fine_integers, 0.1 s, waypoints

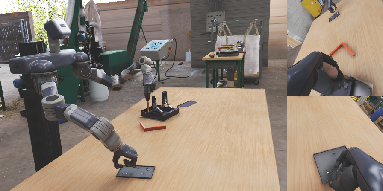R 563 -473 32, -19 8 -98, 73 68 -9, 3, tips 18 34 107, 19 59 108, 7 44 74, -10 40 66, -22 39 60. L 501 263 157, 0 3 -100, -35 94 2, 26, tips 15 -27 124, 24 -68 125, 6 -68 124, -10 -43 56, -22 -42 51. Base. Camera 913 -1442 580, -24 94 -23, 97 23 -6
56325,-47321,3231,-11866,-26792,32,274,1785,3385,10664,1855,5949,10810,662,4371,7409,-998,4008,6572,-2154,3937,5987,50067,26314,15706,-5507,30832,381,2581,1465,-2706,12417,2410,-6777,12469,647,-6797,12446,-1005,-4263,5582,-2174,-4168,5097,0,0,0

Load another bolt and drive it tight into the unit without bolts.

56447,-47234,3198,-11818,-26940,80,297,1785,3393,10663,1820,5869,10833,657,4471,7281,-1006,4006,6482,-2134,3846,5916,50047,26318,15085,-5525,30881,372,1121,1876,-6289,10912,2140,-4937,11876,524,-5036,11764,-1057,-4206,5620,-2141,-4190,5142,13,-24,1
